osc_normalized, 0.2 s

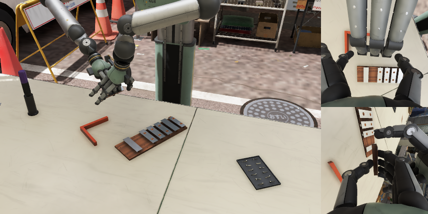R 522 -105 169, 47 67 -57, 33 47 82, 6, tips 0 -10 143, 23 13 147, 0 13 146, -23 13 146. L 536 -82 176, -19 -29 -94, -83 56 0, 101, tips 0 60 145, 23 -103 129, 0 -58 146, -23 -102 129. Base. Camera 1494 392 808, -80 -24 -56, -29 96 1

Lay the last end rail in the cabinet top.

[0.000, 0.000, 0.000, 0.000, 0.000, 0.000, 1.00, 0.000, 0.000, 0.000, 0.000, 0.000, 0.000, 0.000, 0.000, 0.000, 0.000, 0.000, 0.000, 0.001, 0.004, 0.009, 0.000, 0.000, 0.000, -0.60, 0.000, 0.000, 0.000, 0.000, 0.000, 0.000, 0.000, 0.000, 0.000, 0.000, 0.000, 0.000, 0.000, 0.000, 0.000]
